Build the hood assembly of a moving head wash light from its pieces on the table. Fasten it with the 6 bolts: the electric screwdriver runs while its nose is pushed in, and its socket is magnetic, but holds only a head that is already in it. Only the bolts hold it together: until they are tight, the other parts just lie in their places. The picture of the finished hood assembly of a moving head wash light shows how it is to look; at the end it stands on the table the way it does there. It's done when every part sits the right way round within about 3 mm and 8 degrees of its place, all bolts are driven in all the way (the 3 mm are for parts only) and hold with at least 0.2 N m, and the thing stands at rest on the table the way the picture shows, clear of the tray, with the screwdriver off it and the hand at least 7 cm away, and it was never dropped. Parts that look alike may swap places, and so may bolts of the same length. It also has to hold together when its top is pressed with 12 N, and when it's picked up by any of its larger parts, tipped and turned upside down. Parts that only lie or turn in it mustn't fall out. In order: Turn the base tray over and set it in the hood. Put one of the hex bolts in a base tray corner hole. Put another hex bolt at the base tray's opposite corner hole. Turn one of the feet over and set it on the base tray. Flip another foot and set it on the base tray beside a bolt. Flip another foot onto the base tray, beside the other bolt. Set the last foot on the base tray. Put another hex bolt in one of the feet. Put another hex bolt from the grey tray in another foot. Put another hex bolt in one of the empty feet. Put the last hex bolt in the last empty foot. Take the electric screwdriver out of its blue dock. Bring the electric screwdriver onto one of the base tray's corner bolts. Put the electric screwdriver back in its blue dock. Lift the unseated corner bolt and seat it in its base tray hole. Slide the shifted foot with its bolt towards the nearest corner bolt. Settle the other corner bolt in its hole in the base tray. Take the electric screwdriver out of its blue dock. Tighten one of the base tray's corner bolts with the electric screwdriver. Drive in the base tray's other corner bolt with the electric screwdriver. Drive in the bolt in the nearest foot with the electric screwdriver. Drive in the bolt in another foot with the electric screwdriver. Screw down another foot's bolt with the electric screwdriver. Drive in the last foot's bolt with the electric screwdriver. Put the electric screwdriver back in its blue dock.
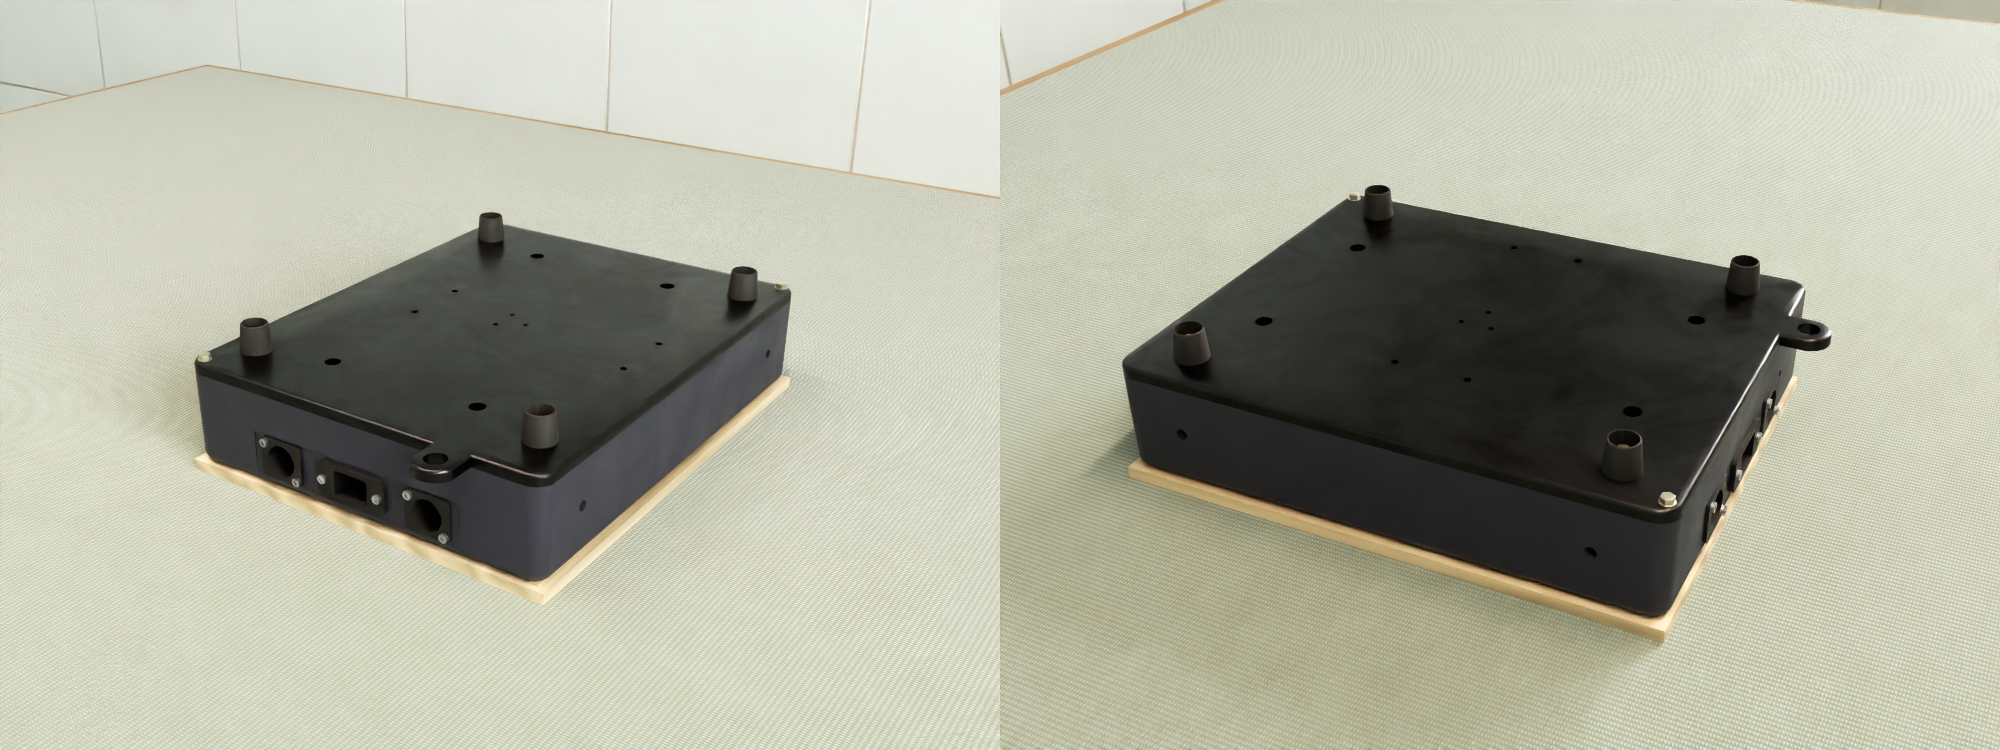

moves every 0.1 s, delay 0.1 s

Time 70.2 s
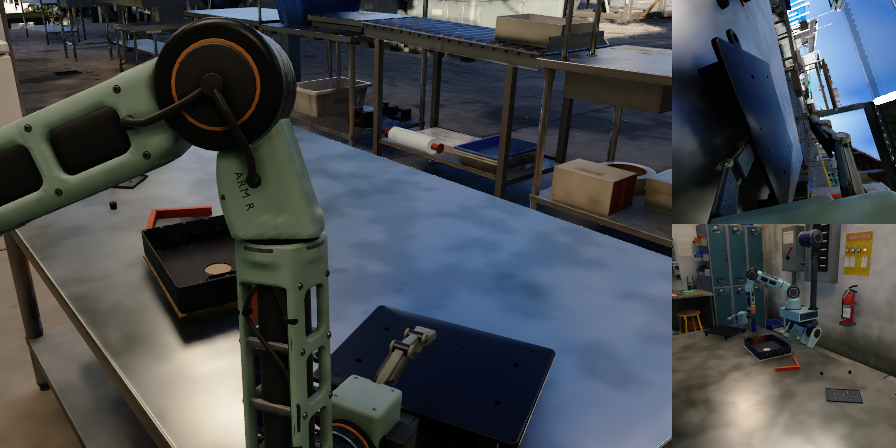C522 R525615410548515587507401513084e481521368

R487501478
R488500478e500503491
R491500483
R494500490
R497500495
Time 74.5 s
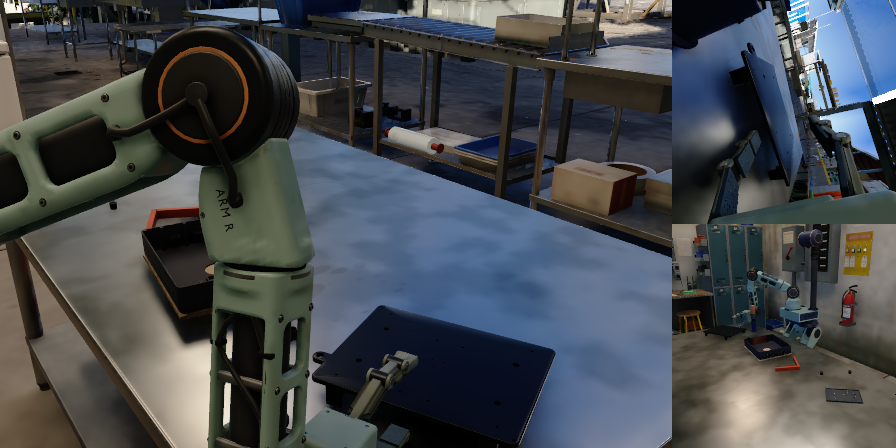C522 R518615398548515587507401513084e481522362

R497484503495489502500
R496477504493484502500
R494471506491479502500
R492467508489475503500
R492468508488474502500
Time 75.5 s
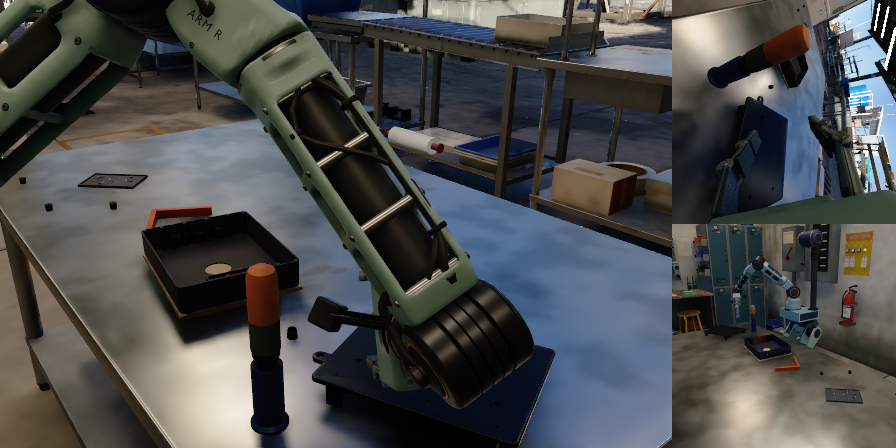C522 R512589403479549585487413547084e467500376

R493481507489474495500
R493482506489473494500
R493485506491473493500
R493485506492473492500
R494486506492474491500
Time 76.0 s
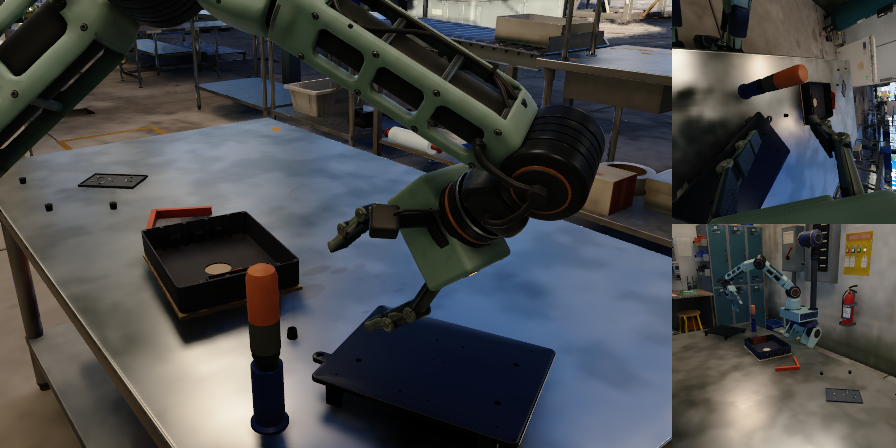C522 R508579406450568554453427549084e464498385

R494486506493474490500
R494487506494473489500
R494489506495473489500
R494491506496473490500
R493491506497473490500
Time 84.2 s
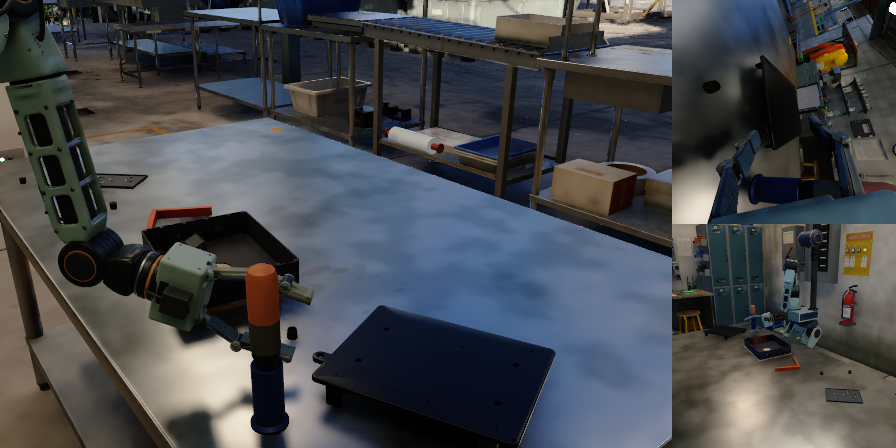C522 R485611434594531488531405496084e403504438

R508509498499500490500
R512506497499500494500
R515503497
R518502497
R519501497
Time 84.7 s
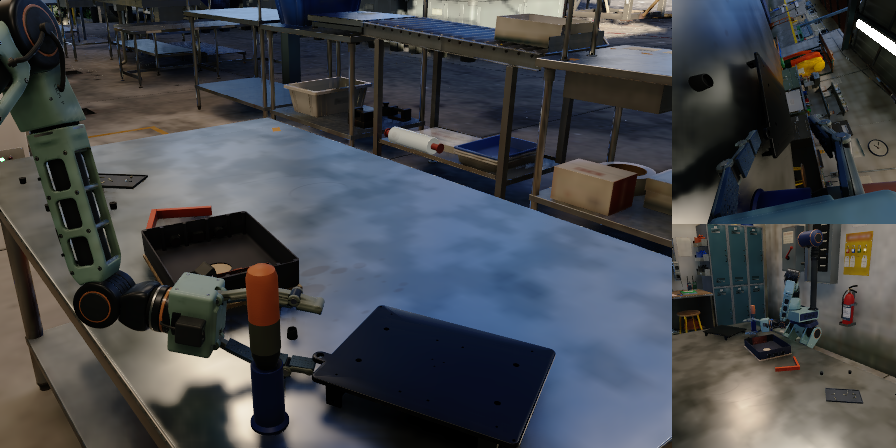C522 R491615433598515488515401499084e403520448

R519500497
R518500497
R515500498
R511500499
R507500499
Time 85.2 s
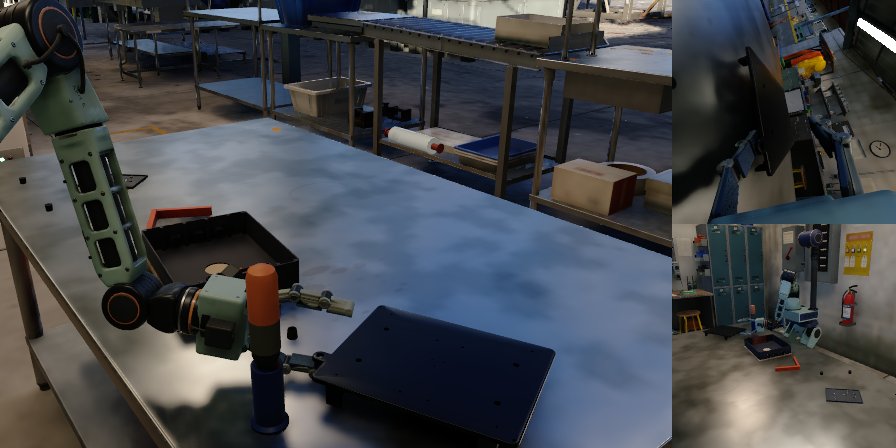C522 R500615431598515488515401499084e409522448

R504500499
hold
R500500500
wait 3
R500500500500500500460
R500500500500500500460
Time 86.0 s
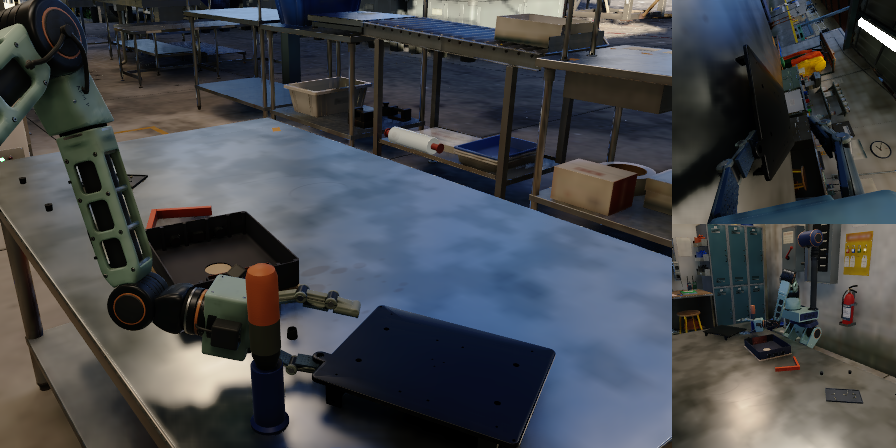C522 R502615431598515488515401499084e410522448

R500500500500500500460
R500499500500500499460
R500499500500500499460
R501499500500500500460
R500499500500500500473
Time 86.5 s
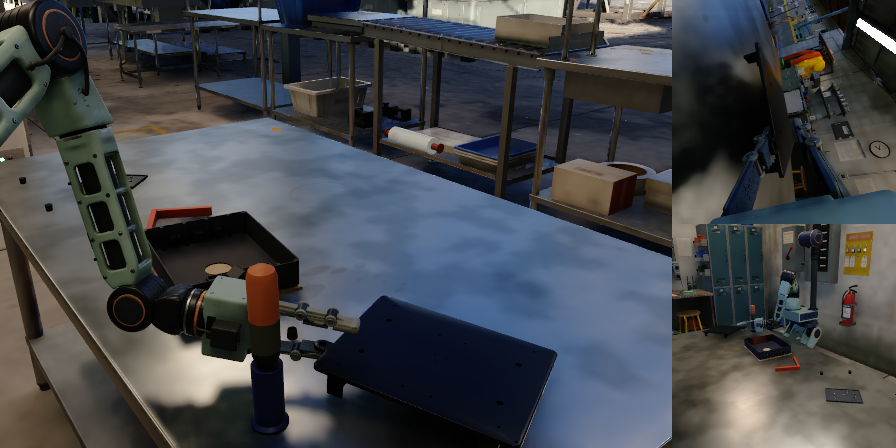C522 R502615431598515488515401499027e410522448

hold
hold
hold
R499500500499500502500
R499496500
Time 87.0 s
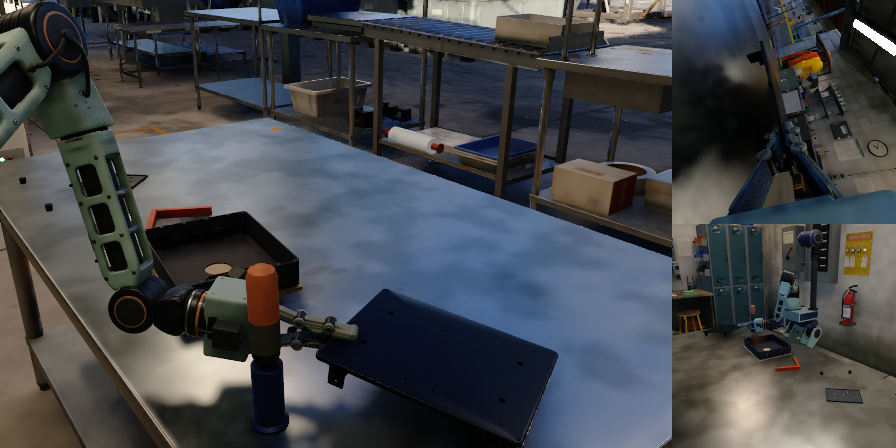C522 R502615431598513488513401498004e410523449

R499491499
R498483499
R499480500
R500483500
R500489499
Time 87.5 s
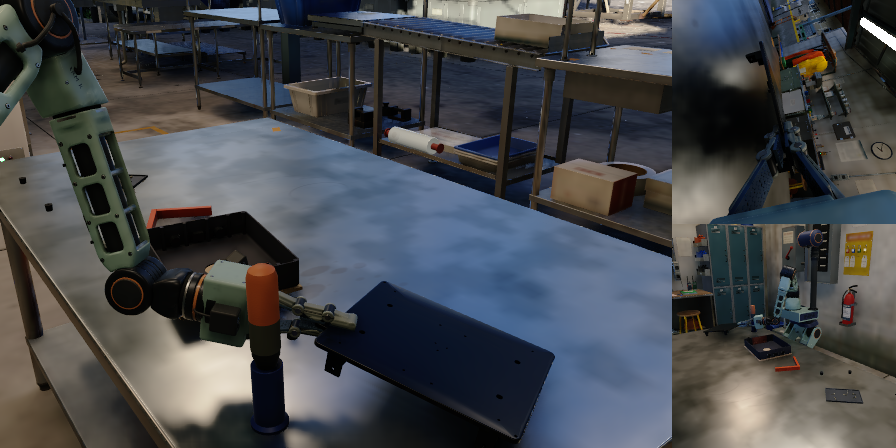C522 R502609431598517488517402499004e409514444

R500493499
hold
R500498500500500495500
hold
hold
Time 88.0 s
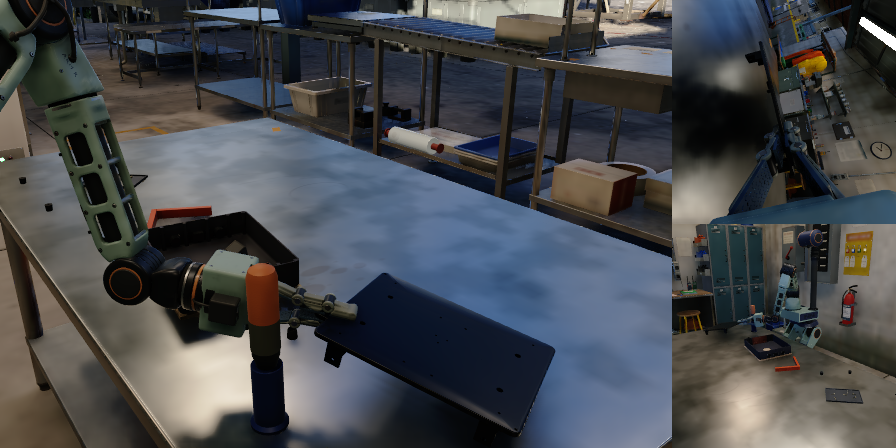C522 R502607431598516488516401499004e409512443

R500498500499500497500
hold
hold
hold
R500495500
R500490500
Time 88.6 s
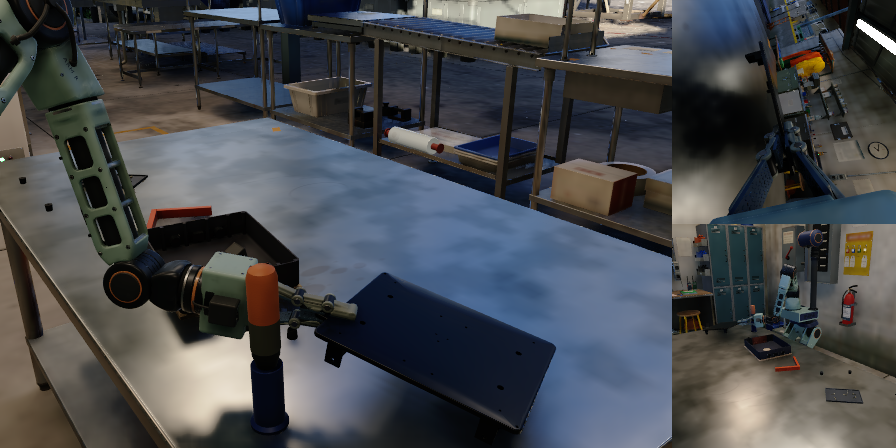C522 R502607431598515488515401499004e409513444

R500483500
R500475500
R500471500500500496500
R499470500
R500476500
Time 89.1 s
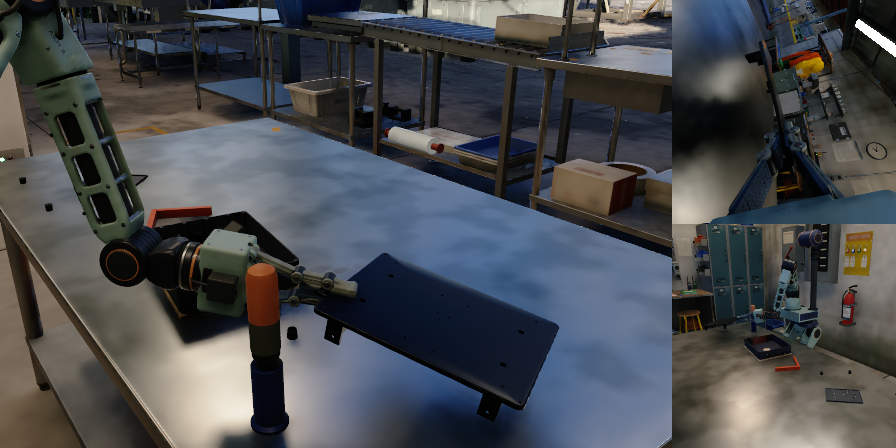C522 R502598431598516488516401499004e407504438

R500481500
R500489501
hold
hold
hold
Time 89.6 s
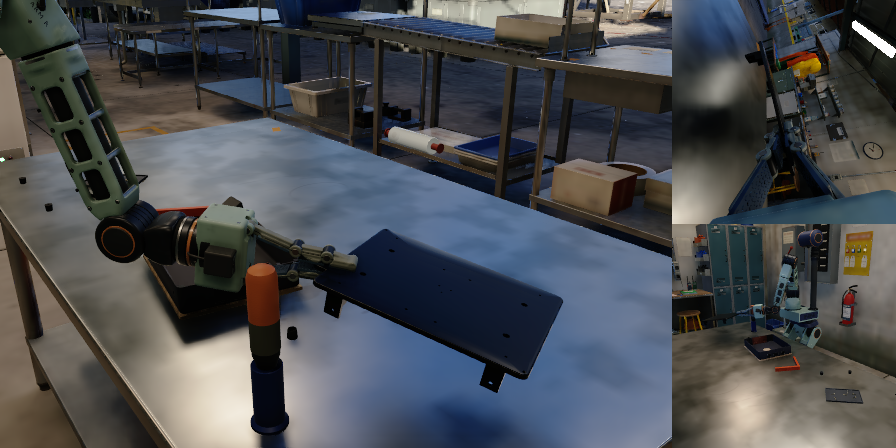C522 R502589431598515488515401499004e406497432

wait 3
B500502500
B500504500
B500506500
B500508500
B500511500
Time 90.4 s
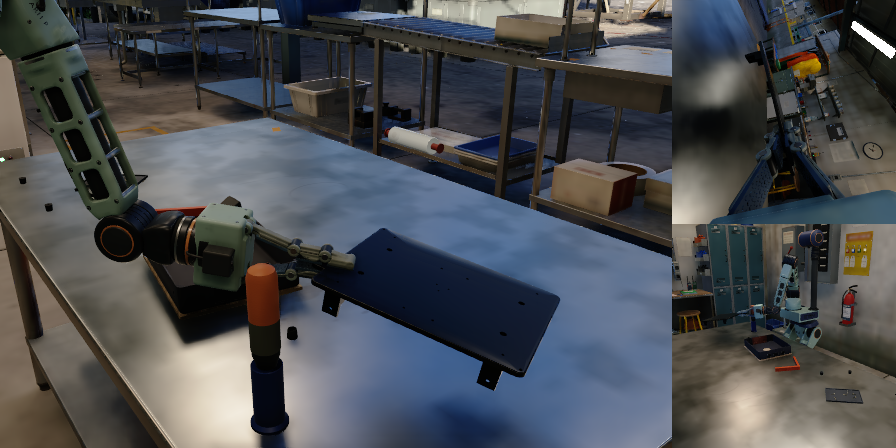C522 R501589432598515488515401499004e405497433

B500514500
B500516500
B500517500
B500519500
B500522500
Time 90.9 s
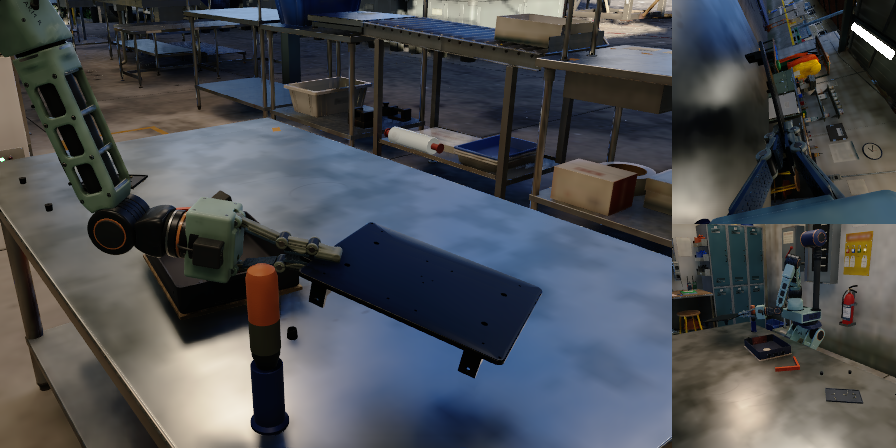C522 R497589438598515488515401499004e401497440

B500524500
B500526500
B500528500
B500529500
B500530500
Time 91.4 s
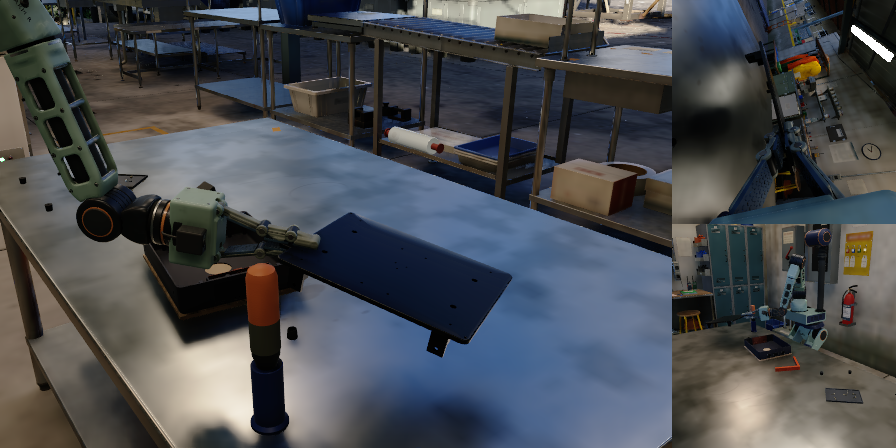C522 R488589449598515488515401499004e393497450

B500532500
B499535500
B499536500
B500535500
B500536500
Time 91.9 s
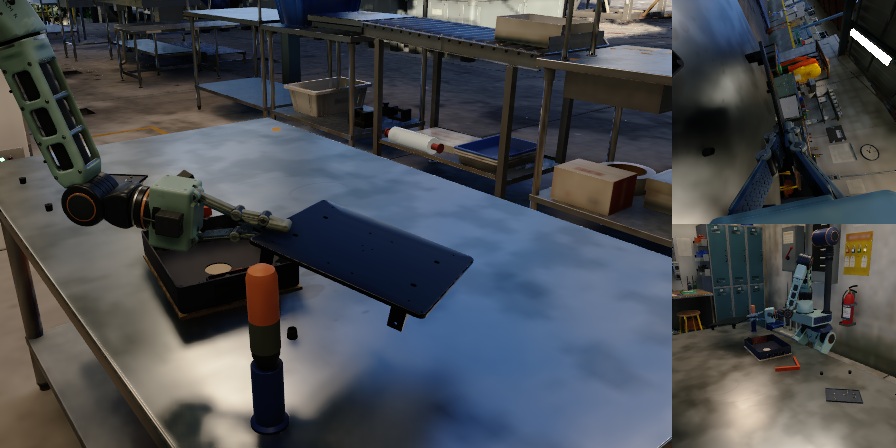C522 R477589464598515488515401499004e382497465

B500538500
B500538500
B500540500
B500540500
B500540501
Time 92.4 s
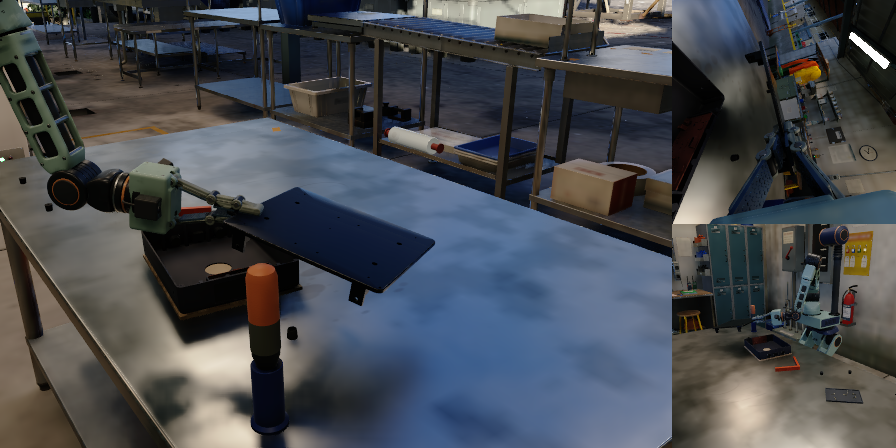C522 R467589479598515488515401499004e370497481

B500539501
B500541500
B500540500
B500540500
B500539500
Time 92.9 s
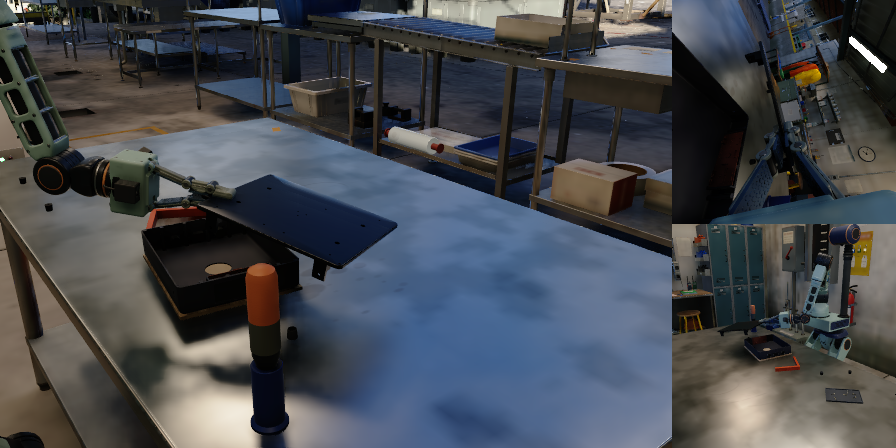C522 R452589498598515488515401499004e356497499

B500538500
B500538500
B499537500
B499536500
B500534500
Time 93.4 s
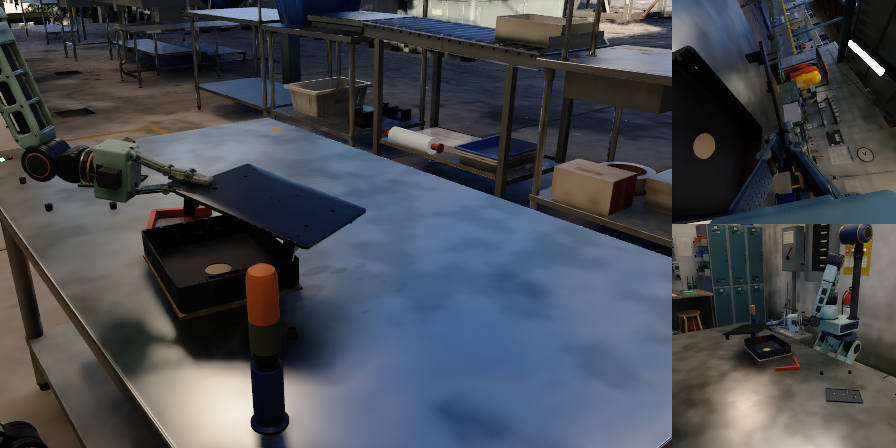C522 R441589514598515488515401499004e344497516

B500533500
B500533500
B500531500
B500529500
B500528500
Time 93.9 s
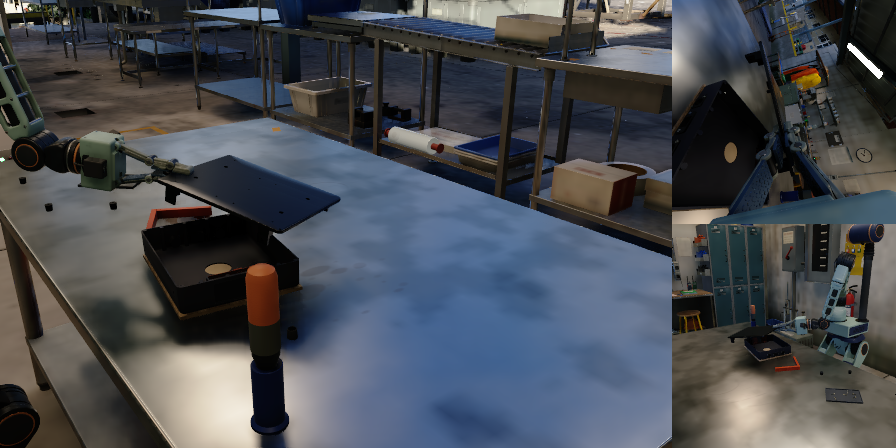C522 R429589530598515488515401499004e333497531

B500527500
B500525500
B500522500
R500498499 B500519500
B500518500
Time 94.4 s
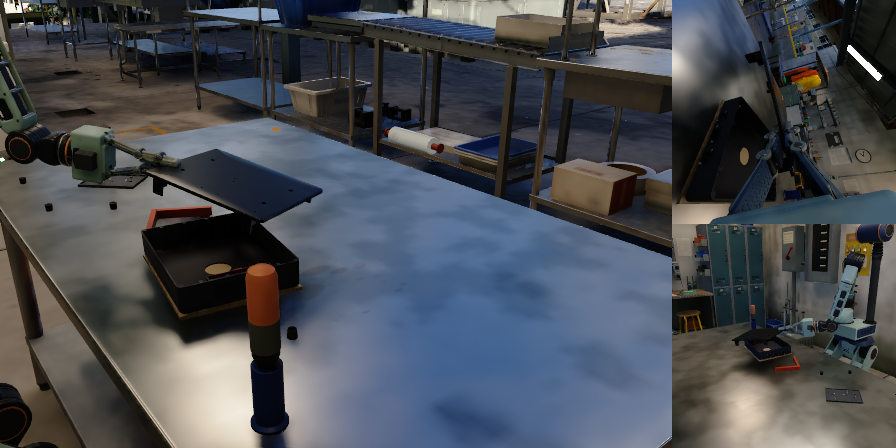C522 R421589541598515488515401499004e325497542

B500516500
B500514500
B500511500
B500509500
B500506500
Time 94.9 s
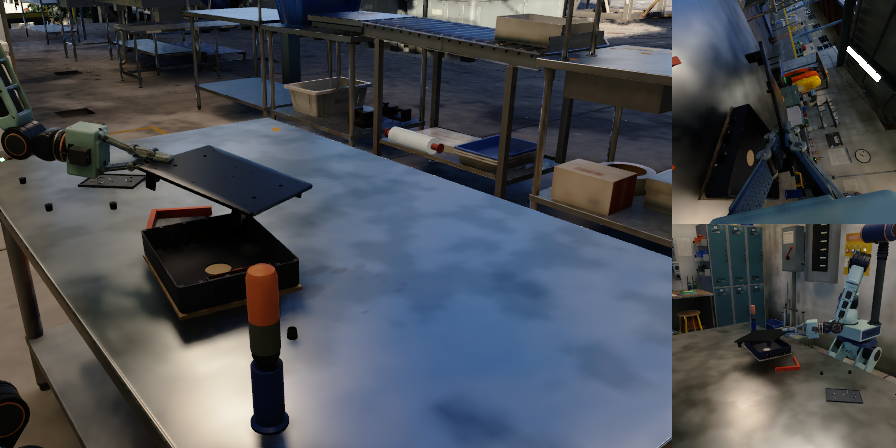C522 R415589548598515488515401499004e320497549

B500504500
hold
hold
hold
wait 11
R500499499500502497500
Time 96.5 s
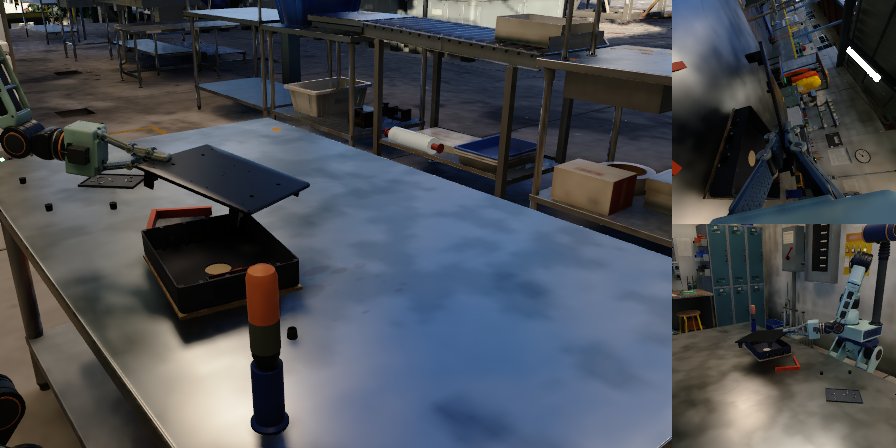C522 R414589549598515488515401499004e319497550

R501500497500506496500
R502500495499509495500
R503501493499511495500
R504502490500514495500
R504502488500516495500
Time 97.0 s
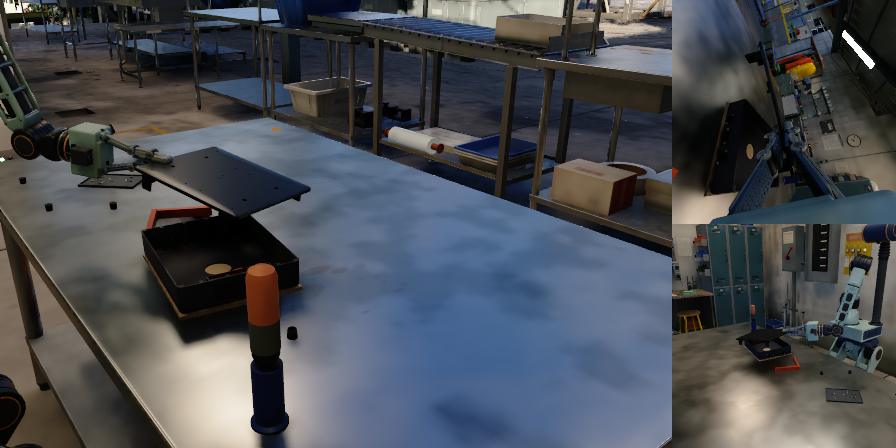C522 R415590547596512474512401498004e320501554

R504504488499516495500
R504504490498515494500
R504504491498514495500
R504503493498511496500
R502501495498507496500
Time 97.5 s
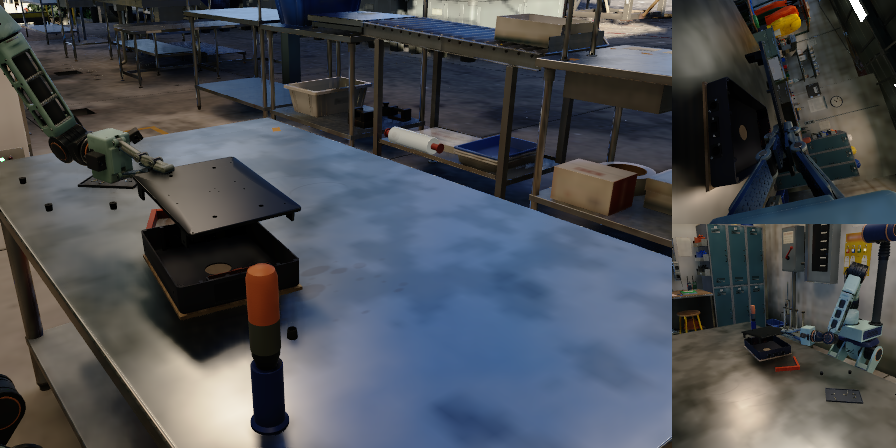C522 R418593542582507444505400495004e327511560

R501501496498504497500
R500500498498502498500
hold
hold
hold
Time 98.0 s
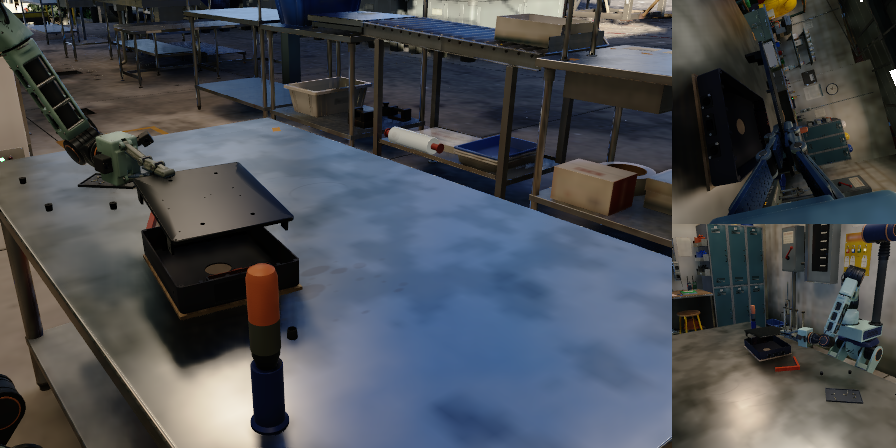C522 R418594540577506437504400495004e330514561

R500498500498501498500
hold
hold
hold
R500499500498500497500
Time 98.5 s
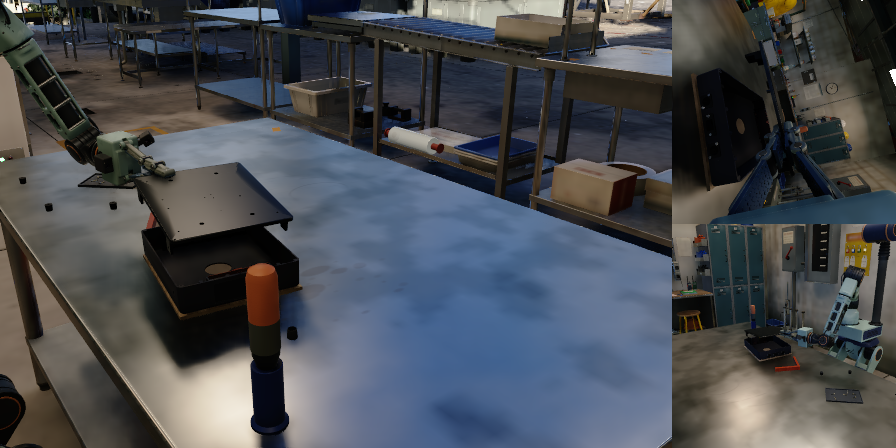C522 R418594540577506436504400496004e330514561

hold
hold
R499498500498500498500
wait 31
R500499499
R501501498497500498500
